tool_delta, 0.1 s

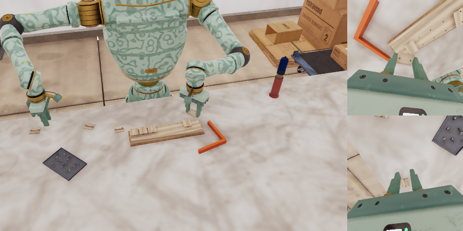R -526 876 893, 0 100 0, 10 0 -100, 26. L 84 861 931, 0 100 1, -83 -1 56, 40. Base. Camera 1711, 0 69 73, 100 0 0

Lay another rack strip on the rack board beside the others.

R467494498500499502500 L536537505500500531490 B500500500
